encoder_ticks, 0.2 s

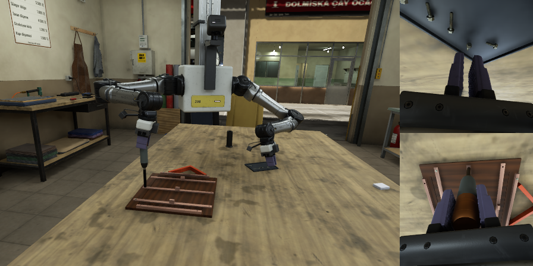R joints 84 61 -88 101 80 -97 -35, 508 -397 962, -6 -19 -98, -96 28 0, 30. L joints 42 49 -68 120 38 -94 102, 429 249 794, 25 19 -95, -62 79 0, 12. Torso joints 309. Base. Camera 1402 -413 1235, -93 26 -25, 26 96 2
3002,2743,1052,3194,2959,942,1655,30,2520,2611,1269,3418,2479,978,3212,12,309,0,0,2048

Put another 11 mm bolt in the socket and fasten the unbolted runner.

2999,2744,1050,3196,2956,947,1658,0,2515,2611,1267,3414,2474,984,3212,12,308,0,0,2048
